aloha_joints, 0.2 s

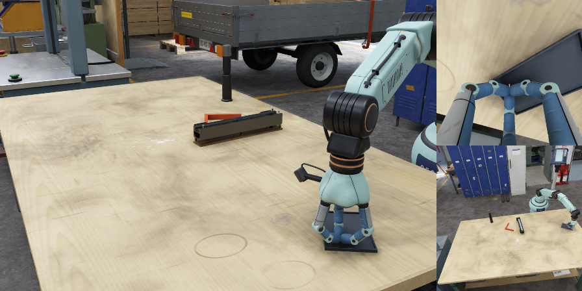R joints -21 56 47 -4 67 -152, 609 245 8, 0 1 -100, -100 10 0, 1, tips 0 -8 132, 8 4 132, -8 5 132. Torso joints 155. Base. Camera 1169 836 489, -43 -84 -34, -89 46 -1
[-0.370, 0.971, 0.812, -0.076, 1.177, -2.654, 0.01, 0.000, -0.008, 0.132, 0.008, 0.004, 0.132, -0.008, 0.005, 0.132, 0.155, 0.000, 0.000, 0.000]

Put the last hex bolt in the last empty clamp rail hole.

[-0.367, 0.952, 0.835, -0.076, 1.174, -2.639, 0.00, 0.000, -0.006, 0.131, 0.006, 0.004, 0.131, -0.006, 0.003, 0.131, 0.155, 0.000, 0.000, 0.000]
